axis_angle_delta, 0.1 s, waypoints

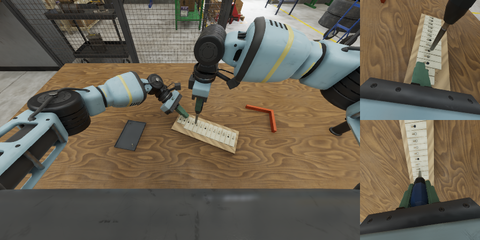R 511 -74 922, 0 0 -100, -96 29 0, 28. L 557 -29 793, -31 -70 -64, -92 40 0, 0. Base. Head 0 55. Camera 199 0 1264, 57 0 -82, 0 -100 0

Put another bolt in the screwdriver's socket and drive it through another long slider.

right position: 0.0 0.0 -0.2; rotation: -0.01 -0.21 0.98 0.6; gripper: 0.0
left position: 0.0 0.0 -0.4; rotation: -0.53 -0.70 0.48 0.1; gripper: 0.2
base: 0.0 0.0 0.0
head: -0.5 -0.1
